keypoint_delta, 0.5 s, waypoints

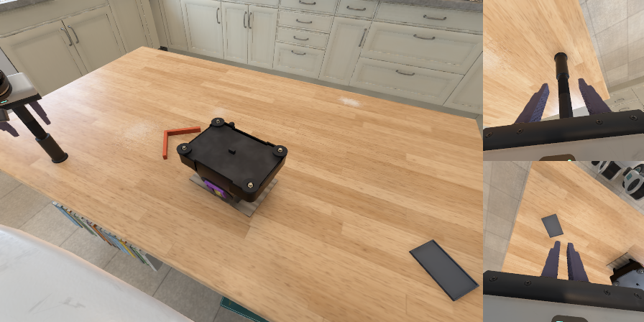R 403 274 104, 2 97 25, -100 0 8, 16. L -583 398 506, -34 87 37, -73 0 -68, 66. Base. Head 25 47. Camera 562, 0 73 68, 100 0 0

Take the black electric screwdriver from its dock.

R500500500499500500499500500 L469517536500500502501500500 B500500500
